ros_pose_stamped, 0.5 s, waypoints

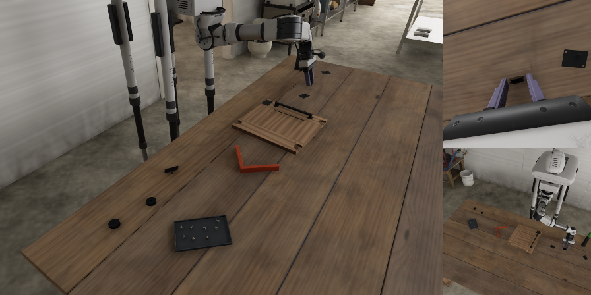R 609 352 22, 31 0 -95, 0 -100 1, 39. Base. Camera 1027 -1084 672, -44 66 -60, 83 56 0
pose: {position: {x: 0.6092, y: 0.3516, z: 0.0224}, orientation: {x: 0.988, y: 0.002, z: 0.156, w: 0.002}}
gripper: {position: 0.0389}
base: {forward: 0.0000, left: 0.0000, turn_left: 0.000}

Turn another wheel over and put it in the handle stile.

pose: {position: {x: 0.6188, y: 0.3515, z: 0.0228}, orientation: {x: 0.990, y: 0.004, z: -0.140, w: 0.001}}
base: {forward: -0.0001, left: -0.0002, turn_left: 0.000}
